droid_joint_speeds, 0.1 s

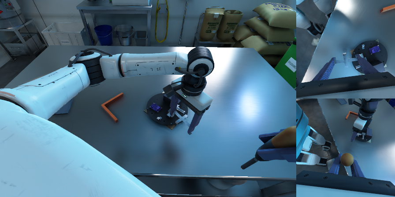R joints 105 58 -97 117 -64 66 146, 399 -116 1009, 0 50 -87, 100 0 0, 34. L joints 71 26 -74 95 -106 98 -136, 461 96 867, -1 -1 -100, 37 93 -1, 88. Torso joints 354. Base. Head 33 48. Camera 137 43 1322, 57 37 -74, 54 -84 0

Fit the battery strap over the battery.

[0.00, 0.00, 0.00, -0.01, 0.00, 0.00, 0.00, 1.00, 0.11, 0.06, 0.09, -0.71, 0.05, -0.14, -0.44, 0.39, 0.000, 0.000, 0.000, 0.00, 0.00, 0.00]
